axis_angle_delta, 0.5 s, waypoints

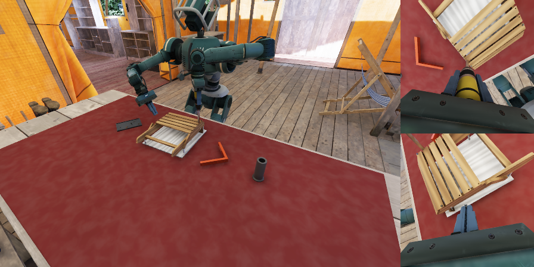R 478 -23 101, 0 56 -83, 98 -18 -12, 2. L 407 241 215, 1 0 -100, -71 -70 0, 34. Base. Camera 1087 734 598, -67 -48 -57, -57 82 -2

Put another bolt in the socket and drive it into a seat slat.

right position: -4.5 9.1 1.2; rotation: 0.78 -0.41 0.47 19.2; gripper: 0.3
left position: 0.1 0.0 -0.6; rotation: -0.97 0.23 -0.05 0.1; gripper: 0.0
